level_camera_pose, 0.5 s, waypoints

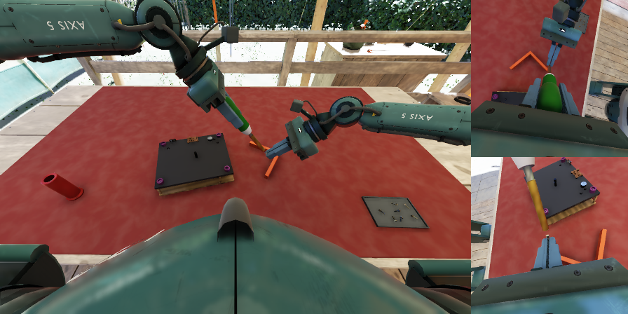R 107 358 314, -72 69 0, 1 1 100, 2. L 2 226 314, 58 82 0, 7 -5 -100, 35. Base. Head 0 50. Camera 489, 0 77 64, 100 0 0
R527590328428569500501501600002 L501557329558582500507495400035 B500500500 E500500

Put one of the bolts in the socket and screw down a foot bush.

R527590329428569501500500600000 L500556328558582500507495400001
